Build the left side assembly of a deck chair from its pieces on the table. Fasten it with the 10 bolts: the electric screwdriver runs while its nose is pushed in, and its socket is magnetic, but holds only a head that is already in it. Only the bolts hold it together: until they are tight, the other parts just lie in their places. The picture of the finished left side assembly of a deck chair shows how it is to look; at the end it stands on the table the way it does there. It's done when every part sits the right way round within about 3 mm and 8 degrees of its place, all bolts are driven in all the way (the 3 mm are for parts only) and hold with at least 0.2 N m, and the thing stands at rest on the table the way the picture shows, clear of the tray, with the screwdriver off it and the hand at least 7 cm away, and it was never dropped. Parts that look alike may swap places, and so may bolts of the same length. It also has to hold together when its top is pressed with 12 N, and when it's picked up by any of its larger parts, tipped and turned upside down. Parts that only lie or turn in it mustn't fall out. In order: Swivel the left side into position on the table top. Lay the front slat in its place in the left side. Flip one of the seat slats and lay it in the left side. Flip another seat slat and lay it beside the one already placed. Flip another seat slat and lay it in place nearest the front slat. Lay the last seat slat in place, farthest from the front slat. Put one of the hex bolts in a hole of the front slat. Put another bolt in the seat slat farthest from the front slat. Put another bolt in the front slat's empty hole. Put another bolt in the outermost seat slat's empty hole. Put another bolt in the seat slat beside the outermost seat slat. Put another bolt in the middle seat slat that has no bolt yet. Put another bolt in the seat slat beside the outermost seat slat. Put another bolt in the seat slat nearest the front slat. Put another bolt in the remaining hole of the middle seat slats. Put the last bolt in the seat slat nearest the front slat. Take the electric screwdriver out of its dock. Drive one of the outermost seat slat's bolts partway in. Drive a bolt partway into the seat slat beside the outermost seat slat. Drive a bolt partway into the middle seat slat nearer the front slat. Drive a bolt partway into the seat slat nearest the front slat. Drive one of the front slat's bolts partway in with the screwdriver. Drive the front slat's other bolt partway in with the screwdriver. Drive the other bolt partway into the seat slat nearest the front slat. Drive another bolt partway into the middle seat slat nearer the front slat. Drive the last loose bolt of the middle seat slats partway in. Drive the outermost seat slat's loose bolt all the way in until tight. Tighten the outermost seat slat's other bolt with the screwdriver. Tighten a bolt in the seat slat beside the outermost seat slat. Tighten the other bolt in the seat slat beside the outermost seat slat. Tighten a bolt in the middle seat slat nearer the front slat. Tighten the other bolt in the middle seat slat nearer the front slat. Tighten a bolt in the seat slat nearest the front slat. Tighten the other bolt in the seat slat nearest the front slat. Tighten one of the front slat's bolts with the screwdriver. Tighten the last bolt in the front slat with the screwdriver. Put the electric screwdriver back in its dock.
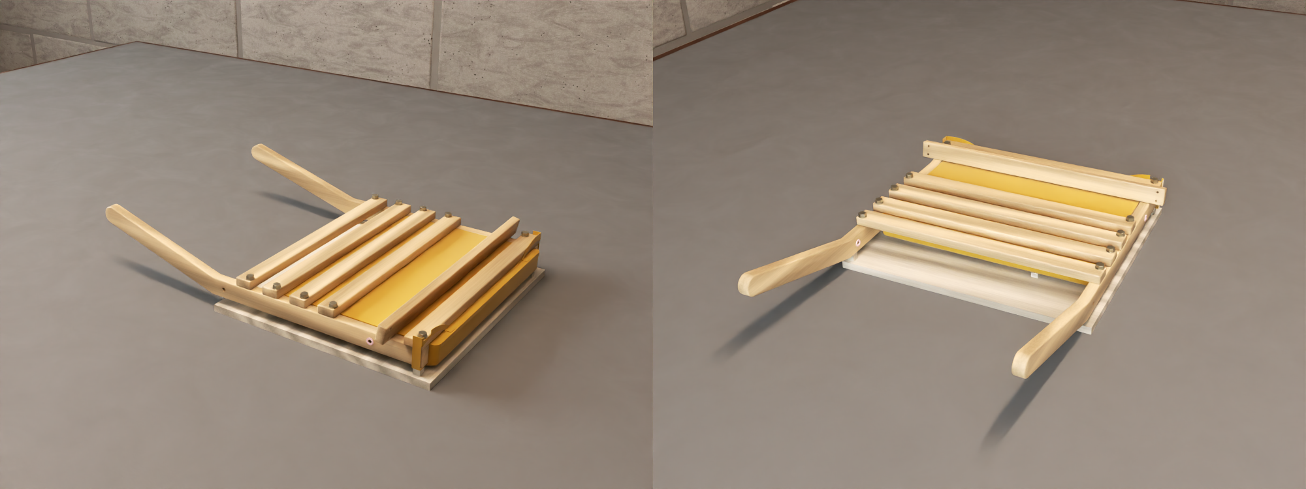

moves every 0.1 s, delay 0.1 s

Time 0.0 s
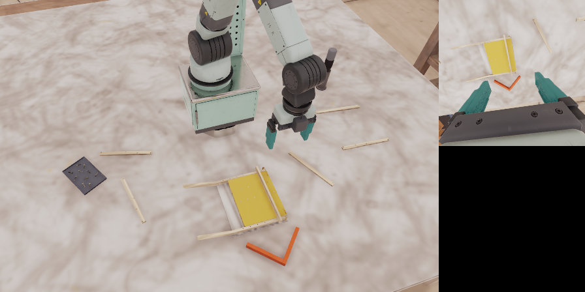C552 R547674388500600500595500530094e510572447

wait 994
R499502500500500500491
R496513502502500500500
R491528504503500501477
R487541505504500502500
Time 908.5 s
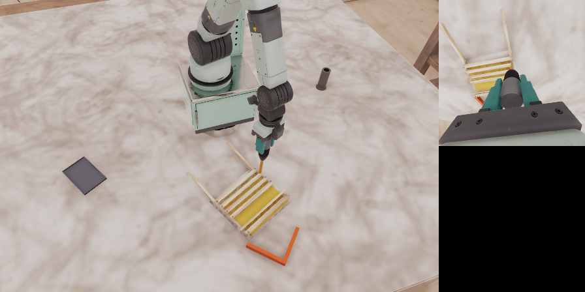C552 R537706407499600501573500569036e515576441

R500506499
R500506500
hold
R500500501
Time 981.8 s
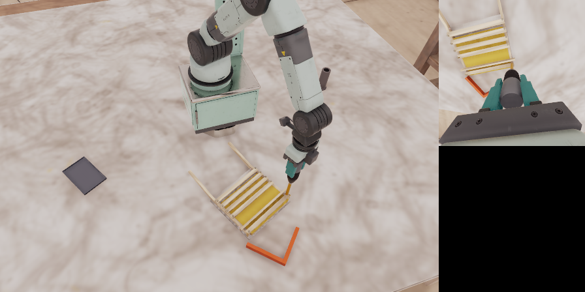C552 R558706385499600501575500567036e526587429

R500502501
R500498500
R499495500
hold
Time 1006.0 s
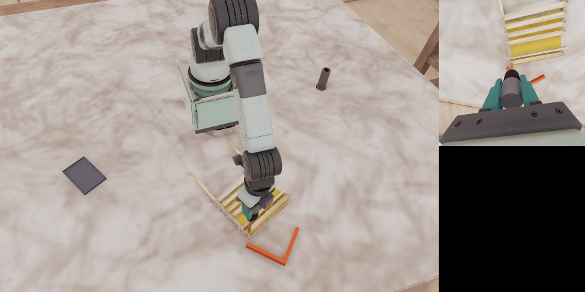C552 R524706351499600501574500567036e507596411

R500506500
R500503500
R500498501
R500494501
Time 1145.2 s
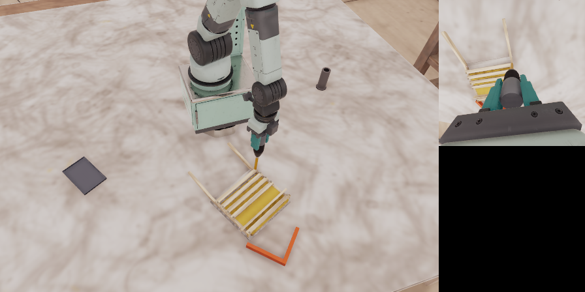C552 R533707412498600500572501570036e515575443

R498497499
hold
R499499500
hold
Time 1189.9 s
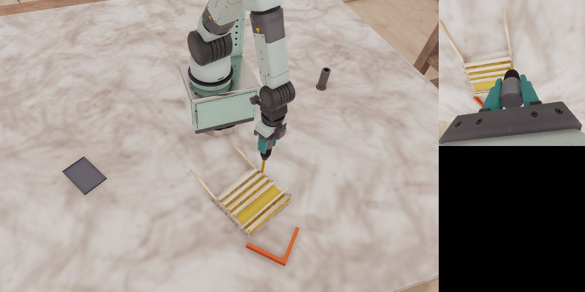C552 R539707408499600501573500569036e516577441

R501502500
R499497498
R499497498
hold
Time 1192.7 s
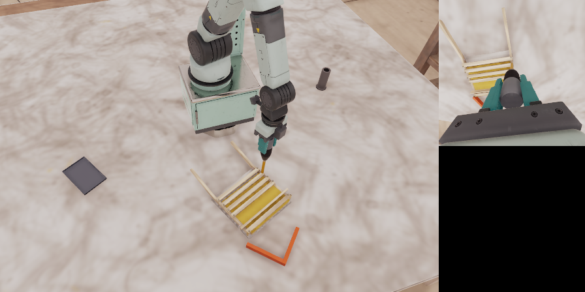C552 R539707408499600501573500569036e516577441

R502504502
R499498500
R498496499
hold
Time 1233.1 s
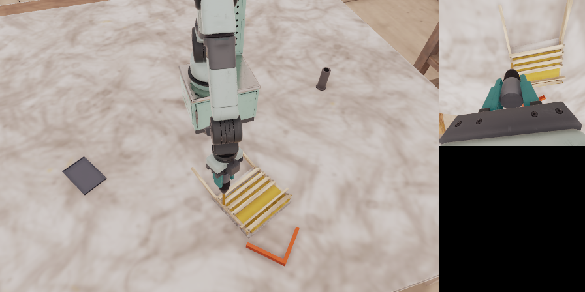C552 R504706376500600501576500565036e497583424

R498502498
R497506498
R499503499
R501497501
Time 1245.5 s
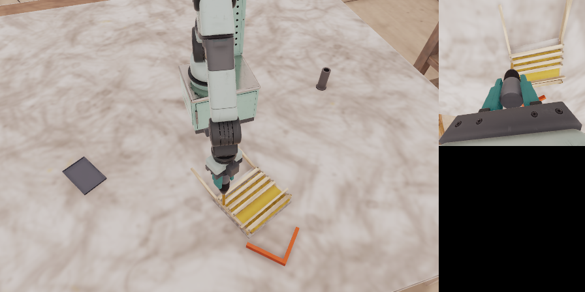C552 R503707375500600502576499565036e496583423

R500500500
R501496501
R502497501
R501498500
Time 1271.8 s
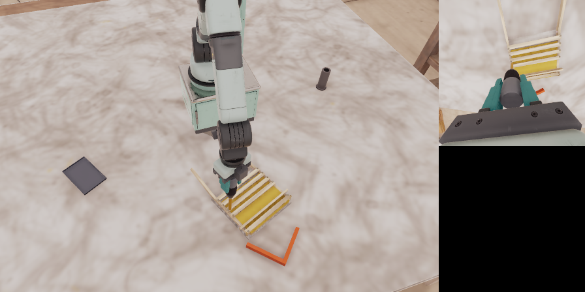C552 R508703369500600501576500564036e499584423

R498505501
R499503501
R499502500
hold
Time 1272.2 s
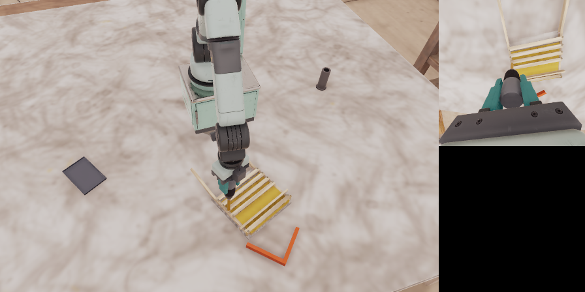C552 R507705370500600501576500564036e499585422

R500501500
R499505499
R499506499
R500501500
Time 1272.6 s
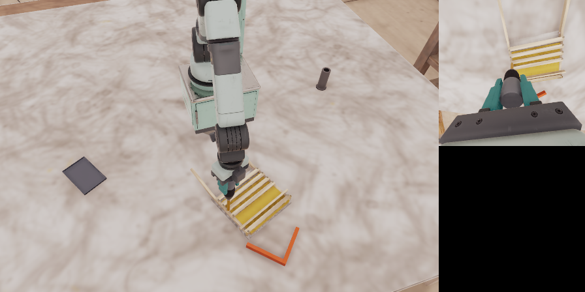C552 R507706370500600501576499564036e498585421

R501497501
R500498501
R500499500
hold
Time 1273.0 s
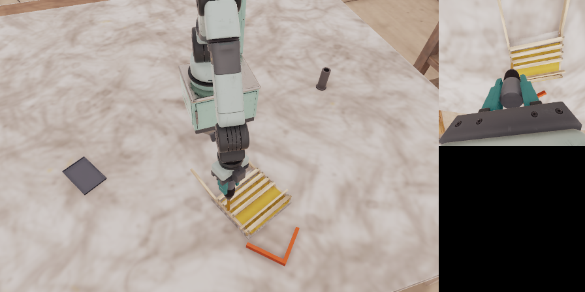C552 R507706370500600501576500564036e499585422

hold
hold
hold
hold
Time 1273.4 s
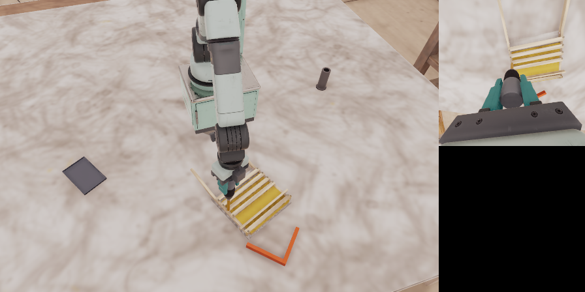C552 R507706370500600501576500564036e499585422

hold
hold
hold
hold
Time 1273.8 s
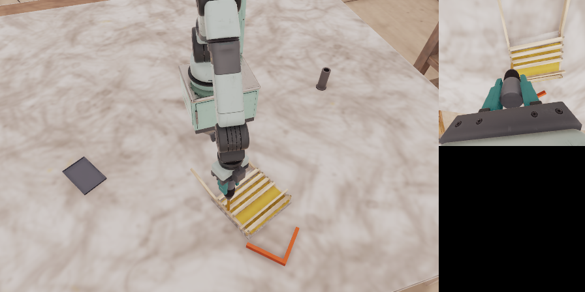C552 R507706370500600501576500564036e499585422

hold
hold
R500500500
R499503499
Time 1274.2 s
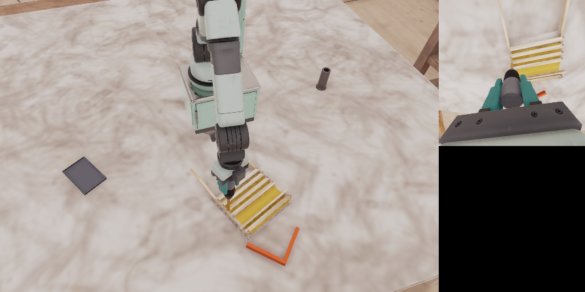C552 R507706370500600501576500564036e499585422

R499506499
R499503500
R501498501
R501497501
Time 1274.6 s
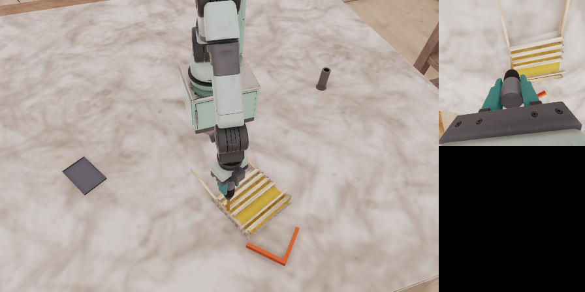C552 R507706370500600501576499564036e498585421

hold
R500498500
hold
hold
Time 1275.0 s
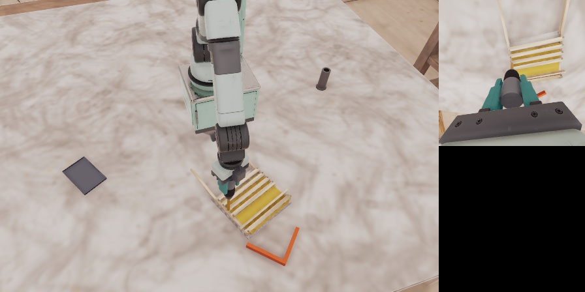C552 R507706370500600501576500564036e499585422

hold
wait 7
R500500500
R499502499
R497505498
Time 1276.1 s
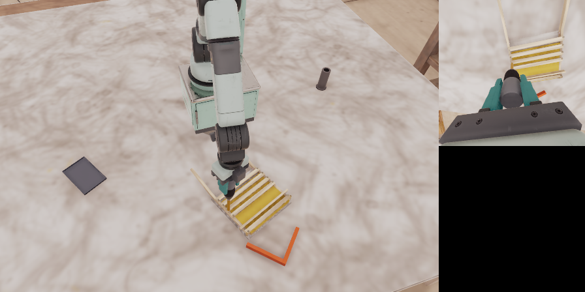C552 R507706370500600501576500564036e499585421

R498504499
R500500500
R501496501
R501497501
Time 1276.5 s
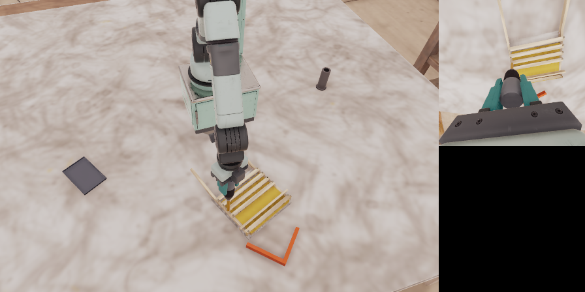C552 R507706370500600501576499564036e498585421

hold
R500497500
hold
hold
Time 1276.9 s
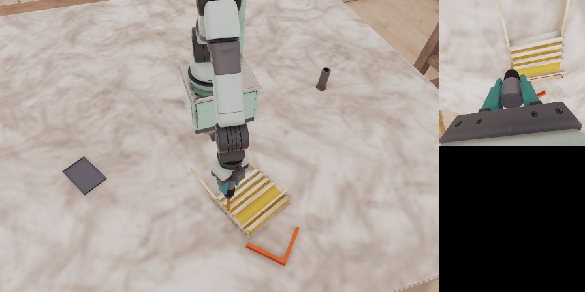C552 R507706370500600501576500564036e499585422

hold
hold
hold
hold
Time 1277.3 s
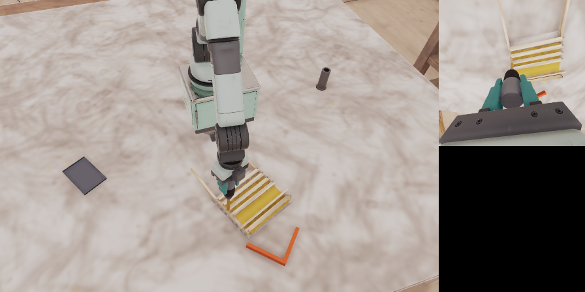C552 R507706370500600501576500564036e498585422

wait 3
R500499500
R499500499
R499504498
R498507497
R499504499
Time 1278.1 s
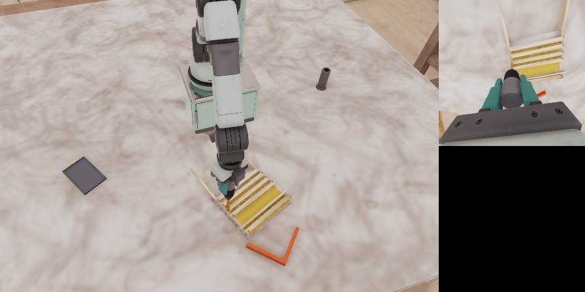C552 R507707370500600502576499564036e498586420

R501497500499500501500
R502496501
hold
R499502499
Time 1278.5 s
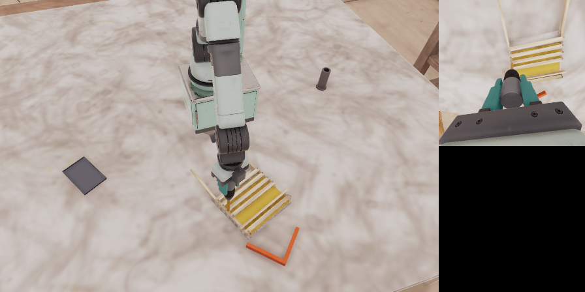C552 R507706370499600501576500565036e499585421

R497506498
R498503499
R500497501
R501496501
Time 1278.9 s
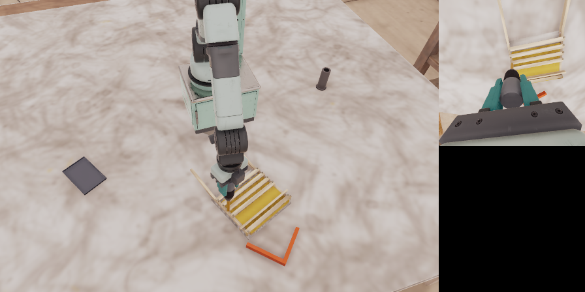C552 R507707369500600502576499565036e498586420

hold
R499502499
R497506498
R498504499
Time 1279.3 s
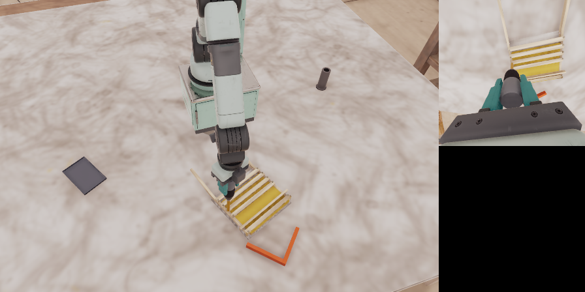C552 R507706370500600502576499565036e498585421

R500497501
R501496501
hold
R498502499
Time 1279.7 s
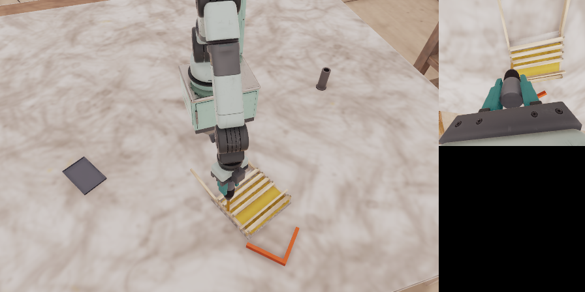C552 R507706370500600501576500565036e498585421

R497506498
R498503500
R500496501
R501495502
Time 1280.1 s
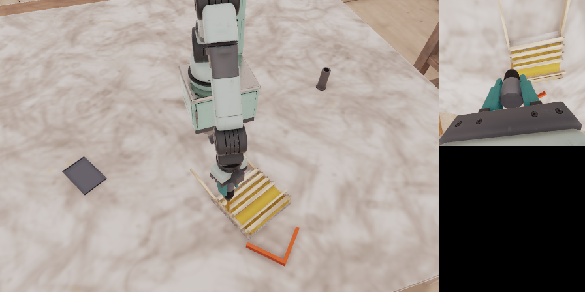C552 R507707369500600502576498565036e498586420

hold
R499501499
R498506498
R498502498
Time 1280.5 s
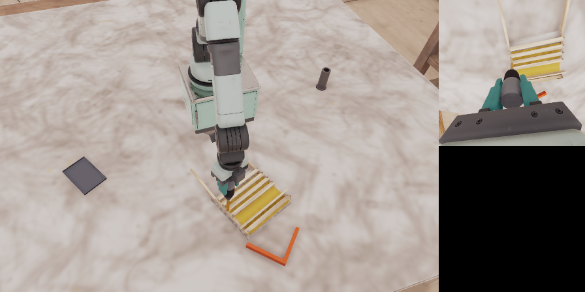C552 R507707370500600502576499565036e498586420

R500496500
R501496501
hold
R499501499
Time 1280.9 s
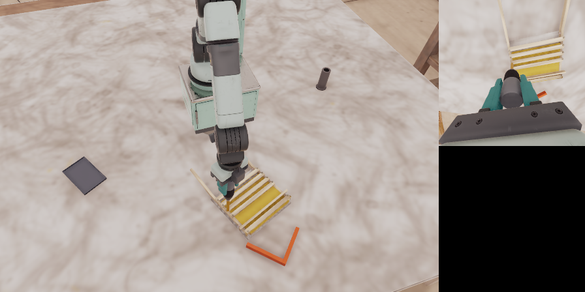C552 R507706370499600501576500565036e499585421

R498506498
R499503499
R500496501
R501496502
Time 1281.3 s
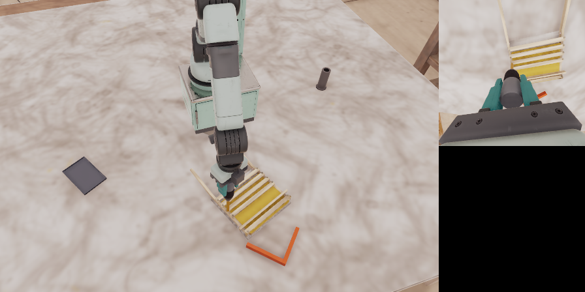C552 R507707369500600502576499565036e498586420

hold
R499501499
R498505498
R499503499
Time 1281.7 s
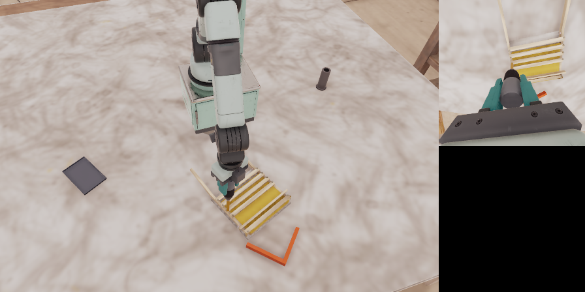C552 R507706370499600501576500565036e498585421

R501497501
R502497502
hold
hold
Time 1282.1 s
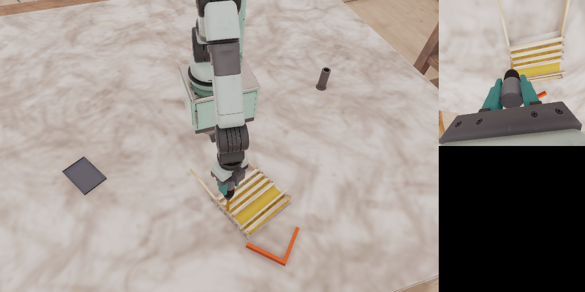C552 R507706370499600501576500565036e499585421

hold
R500498500
hold
hold
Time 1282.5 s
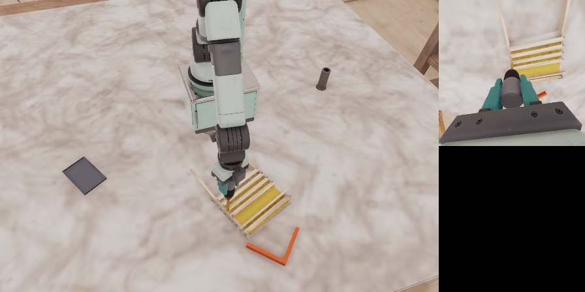C552 R507706370499600501576500565036e499585421

hold
hold
R499498499
R498500498
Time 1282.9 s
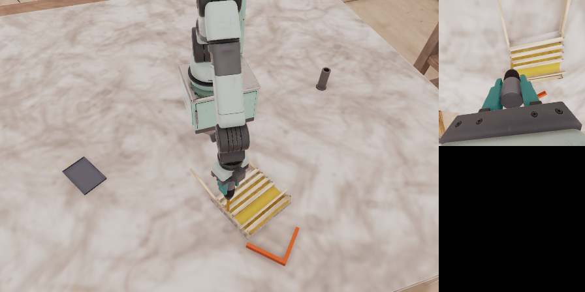C552 R507706370499600501576500565036e499585421

R497505498
R497506498
R499500500
R500496501499500501500
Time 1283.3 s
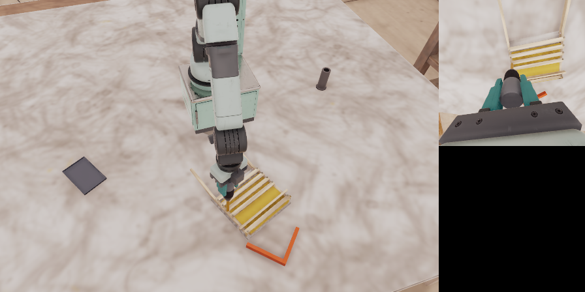C552 R507707369501600502576498565036e498586420

R500498501
R500500500
R498505499
R498506499
